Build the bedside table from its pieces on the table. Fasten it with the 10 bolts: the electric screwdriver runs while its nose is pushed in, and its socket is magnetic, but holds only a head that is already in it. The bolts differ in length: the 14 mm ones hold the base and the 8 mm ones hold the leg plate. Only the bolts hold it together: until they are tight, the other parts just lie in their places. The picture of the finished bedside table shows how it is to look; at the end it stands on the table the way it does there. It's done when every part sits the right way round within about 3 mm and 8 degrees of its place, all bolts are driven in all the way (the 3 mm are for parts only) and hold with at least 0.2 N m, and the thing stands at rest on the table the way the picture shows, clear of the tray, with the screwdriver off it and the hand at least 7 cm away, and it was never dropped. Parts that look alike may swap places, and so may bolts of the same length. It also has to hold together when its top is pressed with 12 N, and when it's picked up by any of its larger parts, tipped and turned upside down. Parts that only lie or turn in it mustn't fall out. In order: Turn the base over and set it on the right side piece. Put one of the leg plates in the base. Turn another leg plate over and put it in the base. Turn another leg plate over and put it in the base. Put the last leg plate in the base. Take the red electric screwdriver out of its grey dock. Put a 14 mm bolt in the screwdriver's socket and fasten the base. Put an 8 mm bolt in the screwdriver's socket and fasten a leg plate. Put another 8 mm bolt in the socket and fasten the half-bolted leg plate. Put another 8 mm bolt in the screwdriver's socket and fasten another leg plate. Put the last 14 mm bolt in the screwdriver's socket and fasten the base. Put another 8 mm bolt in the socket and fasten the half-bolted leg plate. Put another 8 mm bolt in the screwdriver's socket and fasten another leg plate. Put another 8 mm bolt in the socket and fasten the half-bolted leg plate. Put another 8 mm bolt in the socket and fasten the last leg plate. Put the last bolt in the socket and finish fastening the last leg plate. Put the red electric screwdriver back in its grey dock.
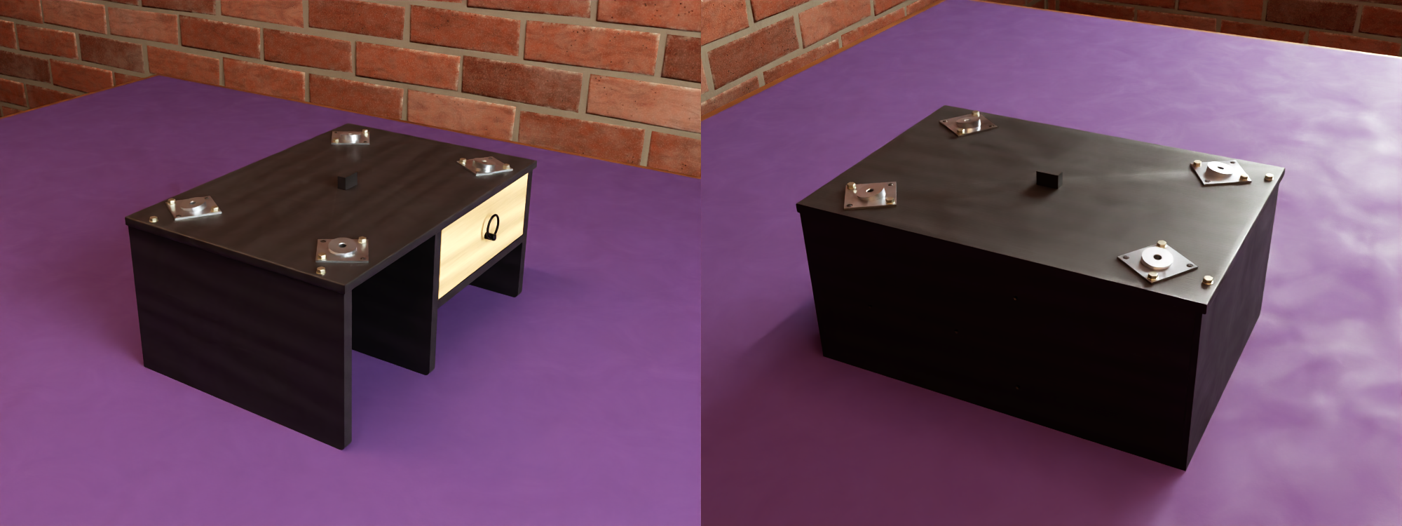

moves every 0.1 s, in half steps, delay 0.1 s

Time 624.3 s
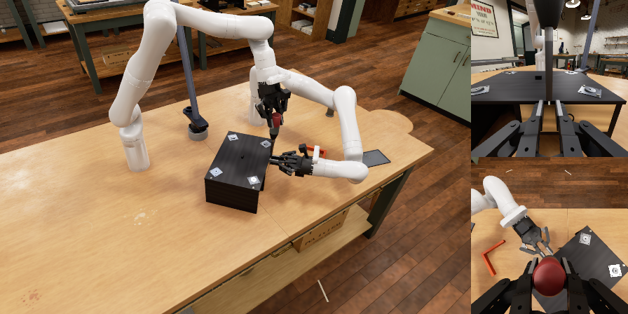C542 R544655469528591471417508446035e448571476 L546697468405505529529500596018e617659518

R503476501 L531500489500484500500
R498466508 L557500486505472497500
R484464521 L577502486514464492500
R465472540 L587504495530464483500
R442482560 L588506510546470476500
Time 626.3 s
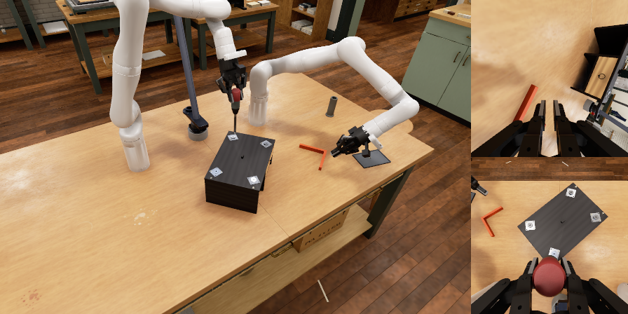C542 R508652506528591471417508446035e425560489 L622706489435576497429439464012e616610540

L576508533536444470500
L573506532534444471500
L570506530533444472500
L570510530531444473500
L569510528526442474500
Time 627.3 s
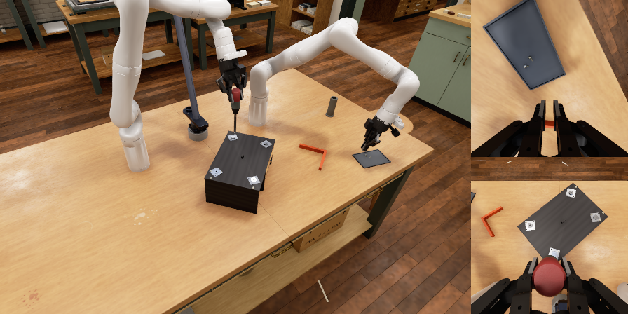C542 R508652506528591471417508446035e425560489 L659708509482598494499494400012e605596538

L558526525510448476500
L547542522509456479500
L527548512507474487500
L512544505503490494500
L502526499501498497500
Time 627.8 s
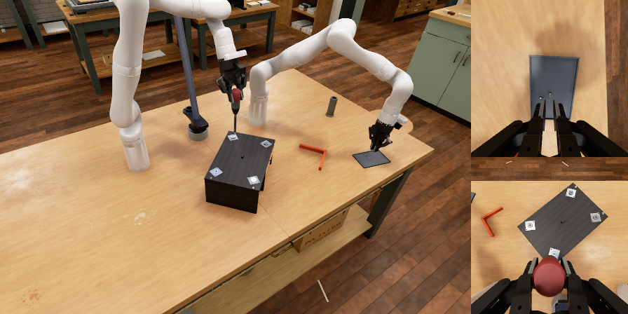C542 R508652506528591471417508445035e425560489 L670716515500600498536498407012e604599533

hold
hold
L499500498
hold
hold
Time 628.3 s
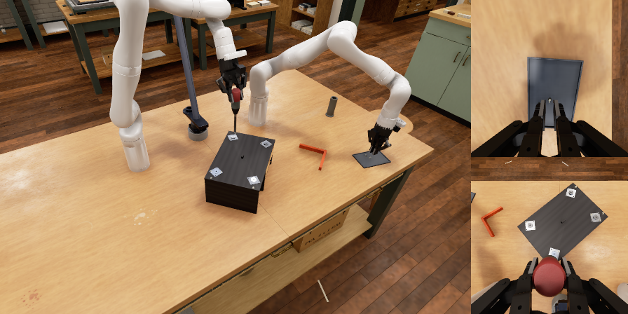C542 R508652506528591471417508446035e425560489 L670718515501600498536498407012e604600533

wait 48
R500500500 L500504500
R500502500 L503508501500502500500
R501502502 L501512502501504502500
R501502502 L503512501500504500500
R501502502 L502512499
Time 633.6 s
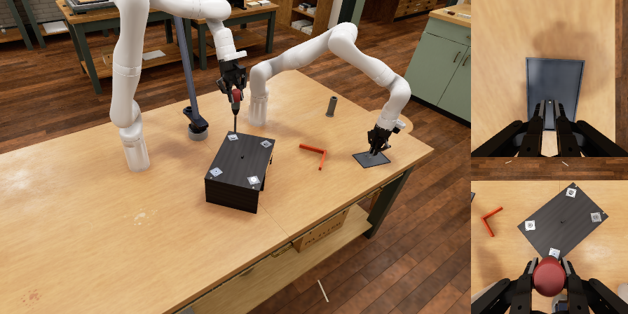C542 R508652506528591471417508446035e425560489 L670721515500600498534498406012e605601533

R501502502 L503512501500502500500
R501502502 L503512501
R500502500 L503510501500502500500
R500502500 L500512500
R500502500 L500512500
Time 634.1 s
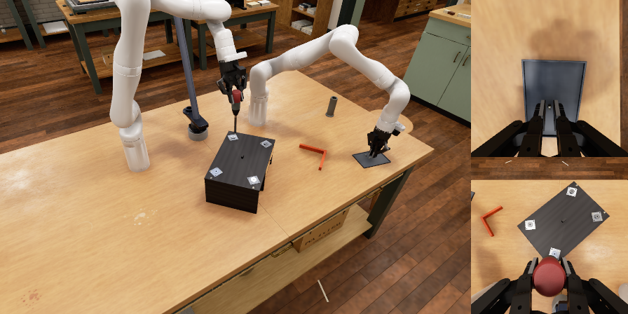C542 R508653506528591471417508446035e426560489 L671724515500600498533498405012e606603532

R500502500 L498510501
R500504500 L498508501
R500504500
R500504500 L500500500500500500488
R498504501
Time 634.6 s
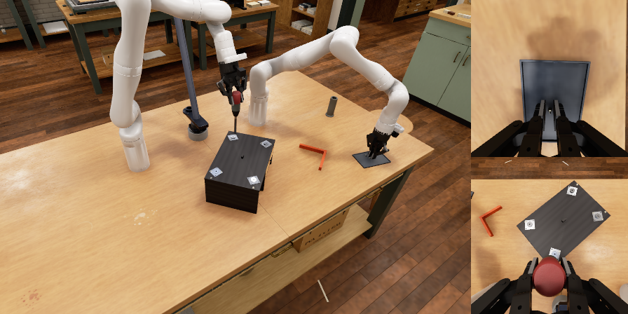C542 R508655506528591471417508446035e426561489 L671725515500600498533498405012e606604532

R498506501
R500506500
R500510500
L502496499
L502490499
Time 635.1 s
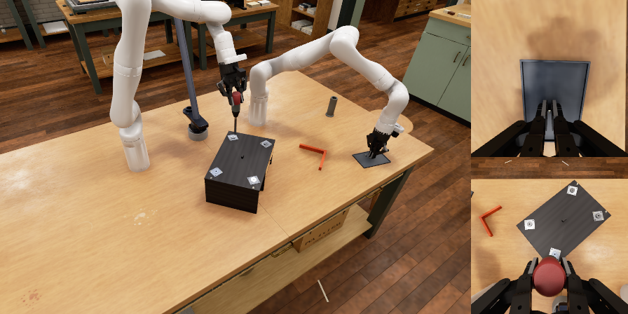C542 R508655506528591470417508446035e427561489 L671725515500600498533498405006e606604532

L502486499
L502488499
L502496496
L503502494
R500508500 L504506491
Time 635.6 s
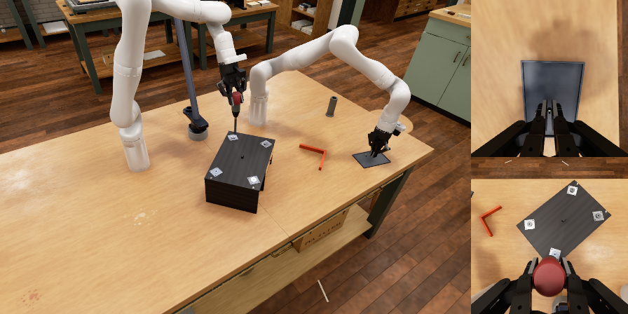C542 R508655506528591470417508446035e427561489 L671723515500600498533498405006e606603532

L504508491
L504508495
L500512500
hold
R500508500 L500504500500500500514
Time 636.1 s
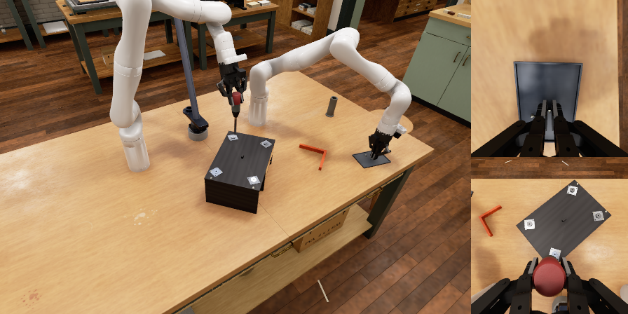C542 R508656506528591470417508445035e427561489 L672725513500600498533498405006e607605531

L500500500500500500505
hold
L500500500
hold
R498508501
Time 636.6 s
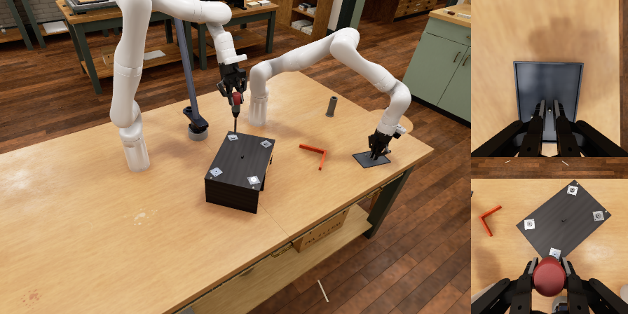C542 R508656506528591470417508446035e427561489 L672725513500600498533498405011e607605531

hold
L500498500
R500508500 L500492500
L500488500
L500486500
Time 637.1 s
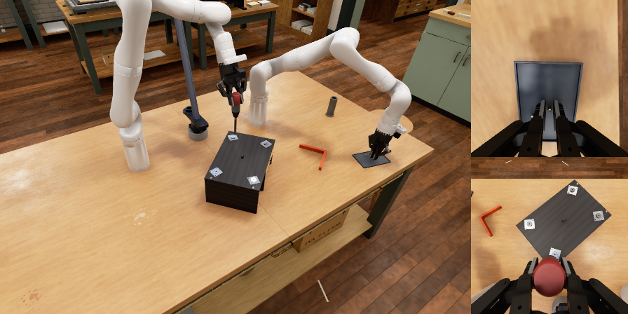C542 R508656506528591470417508445035e427561489 L672724513500600498533498405011e607604531

L500488500
L497488499
L495490498
L492492498
L494492497
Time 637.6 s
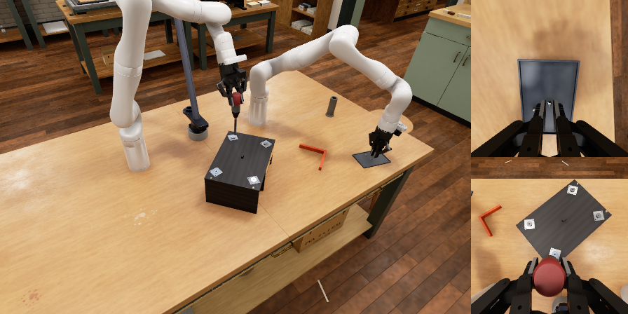C542 R508656506528591470417508445035e427561489 L671721513500600498533499405011e605603532

L494490497
L492492498
L491494496
L491494496
R500508500 L489494497
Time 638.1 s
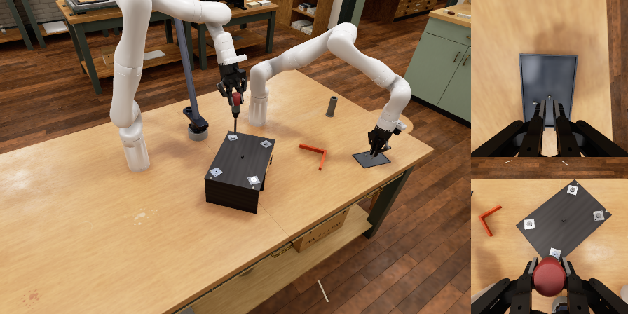C542 R508656506528591470417508445035e427561489 L669719512500600498533498405011e603601531

L492494498
L494496497
hold
hold
R500508500
